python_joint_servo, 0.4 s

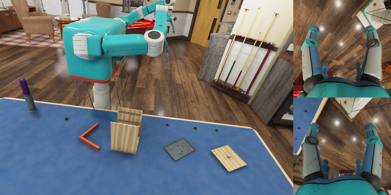R joints 97 12 -51 86 93 -112 5, 352 58 387, 0 0 -100, 0 100 0, 126, tips 0 -73 123, 72 0 123, 0 72 123, -72 0 123. L joints 71 91 -40 96 -75 114 -63, 392 470 429, 0 0 -100, 0 -100 0, 126, tips 0 73 123, 73 0 123, 0 -73 123, -73 0 123. Torso joints 475. Base. Camera 387 -981 695, -4 83 -55, 99 12 11
right.servo_j([1.701, 0.210, -0.883, 1.506, 1.631, -1.949, 0.089])
right.gripper.move(0.126)
right.move_thumb(0.000, -0.073, 0.123)
right.move_index(0.072, 0.000, 0.123)
right.move_middle(0.000, 0.072, 0.123)
right.move_ring(-0.072, 0.000, 0.123)
left.servo_j([1.237, 1.592, -0.705, 1.674, -1.309, 1.987, -1.093])
left.gripper.move(0.126)
left.move_thumb(0.000, 0.073, 0.123)
left.move_index(0.073, 0.000, 0.123)
left.move_middle(0.000, -0.073, 0.123)
left.move_ring(-0.073, 0.000, 0.123)
torso.move(0.475)
base.move(0.000, 0.000, 0.000)

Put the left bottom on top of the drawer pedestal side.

right.servo_j([1.686, 0.235, -0.878, 1.534, 1.639, -1.958, 0.120])
left.servo_j([1.265, 1.532, -0.713, 1.648, -1.337, 1.999, -1.097])
base.move(0.064, 0.001, 0.008)
